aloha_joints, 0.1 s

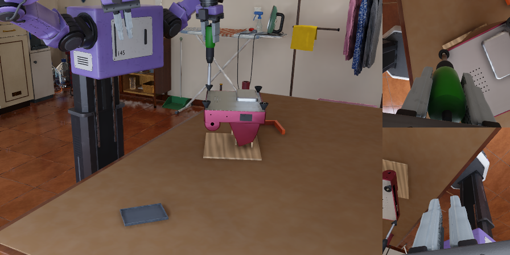R joints 141 63 65 96 4 -136 -59, 428 -295 450, -14 26 -95, -55 -83 -15, 14. L joints 153 54 59 129 -13 -117 12, 336 204 385, -1 14 -99, 100 -1 -1, 37. Torso joints 763. Base. Camera 1325 -1069 587, -61 72 -33, 76 65 1
[2.677, 0.944, 1.022, 2.246, -0.231, -2.050, 0.216, 0.39, 2.456, 1.104, 1.137, 1.676, 0.062, -2.379, -1.028, 0.14, 0.763, 0.000, 0.000, 0.000]

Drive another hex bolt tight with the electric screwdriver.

[2.673, 0.947, 1.022, 2.250, -0.242, -2.045, 0.216, 0.30, 2.454, 1.102, 1.138, 1.674, 0.061, -2.378, -1.029, 0.14, 0.763, 0.000, 0.000, 0.000]
